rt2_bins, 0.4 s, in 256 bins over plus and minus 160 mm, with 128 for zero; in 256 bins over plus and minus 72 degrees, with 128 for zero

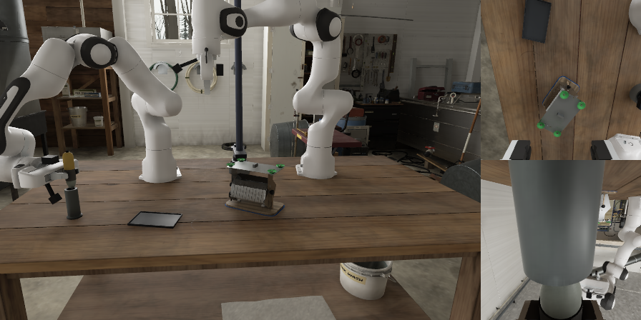R 443 -583 150, 26 97 -1, -97 26 0, 32. L 397 -143 408, 0 0 -100, -100 0 0, 54. Camera 1491 -138 473, -96 9 -27, 9 100 1

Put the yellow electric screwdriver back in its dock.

0 128 126 119 128 128 128 254 128 128 128 128 128 128 84
